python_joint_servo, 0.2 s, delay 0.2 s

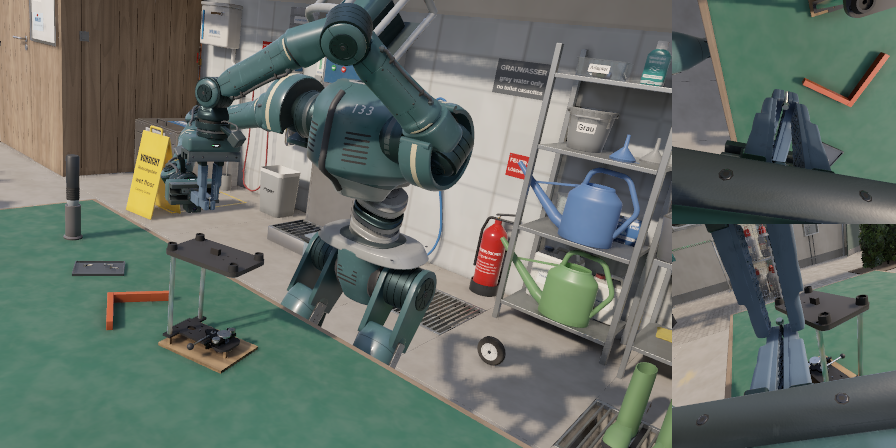R joints 23 74 -55 122 -2 33 -122, 359 -127 994, 26 97 0, 97 -26 0, 2. L joints 132 -17 -123 86 -37 59 149, 359 -126 1018, 0 1 -100, 97 -26 0, 16. Torso joints 403. Base. Camera 1056 824 1348, -73 -62 -30, -67 73 13
right.servo_j([0.396, 1.299, -0.952, 2.132, -0.031, 0.568, -2.137])
right.gripper.move(0.002)
left.servo_j([2.311, -0.293, -2.148, 1.495, -0.641, 1.033, 2.600])
left.gripper.move(0.016)
torso.move(0.403)
base.move(0.000, 0.000, 0.000)

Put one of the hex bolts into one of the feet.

right.gripper.move(0.005)
left.gripper.move(0.000)
